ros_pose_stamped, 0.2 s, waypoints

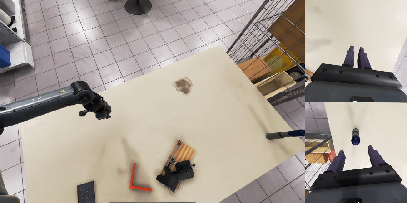R 316 -791 276, 0 1 -100, -60 80 0, 70. L 418 273 146, 0 0 -100, 99 17 0, 16. Base. Head 0 69. Camera 216 0 892, 36 0 -93, 0 -100 0
right_pose: {position: {x: 0.3164, y: -0.7906, z: 0.2763}, orientation: {x: -0.314, y: 0.949, z: 0.002, w: 0.002}}
right_gripper: {position: 0.0699}
left_pose: {position: {x: 0.4180, y: 0.2726, z: 0.1457}, orientation: {x: 0.644, y: 0.765, z: -0.002, w: 0.001}}
left_gripper: {position: 0.0164}
base: {forward: 0.0000, left: 0.0000, turn_left: 0.000}
head: {pan: 0.001, tilt: 1.201}

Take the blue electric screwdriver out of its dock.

right_pose: {position: {x: 0.3074, y: -0.8025, z: 0.2773}, orientation: {x: -0.306, y: 0.952, z: -0.003, w: 0.001}}
left_pose: {position: {x: 0.4190, y: 0.2731, z: 0.1454}, orientation: {x: 0.644, y: 0.765, z: -0.002, w: 0.001}}
base: {forward: -0.0004, left: -0.0001, turn_left: 0.000}
head: {pan: 0.017, tilt: 1.201}
